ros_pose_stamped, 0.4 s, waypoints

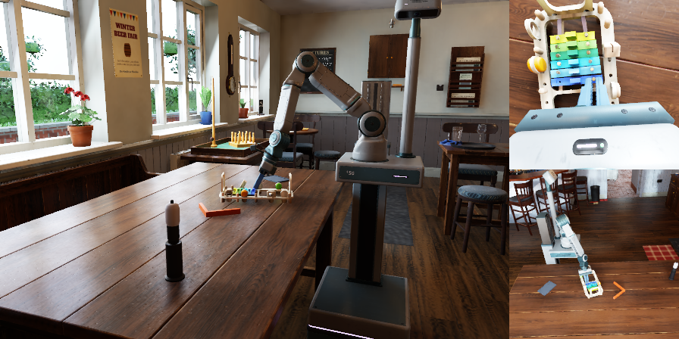R 279 -451 50, 14 -42 -90, -95 -30 0, 6. Base. Camera 1813 111 444, -92 -34 -19, -35 94 0
pose: {position: {x: 0.2787, y: -0.4514, z: 0.0499}, orientation: {x: 0.785, y: -0.576, z: 0.185, w: 0.134}}
gripper: {position: 0.0062}
base: {forward: 0.0000, left: 0.0000, turn_left: 0.000}

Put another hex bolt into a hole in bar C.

pose: {position: {x: 0.2802, y: -0.4514, z: 0.0495}, orientation: {x: 0.785, y: -0.576, z: 0.184, w: 0.134}}
gripper: {position: 0.0035}
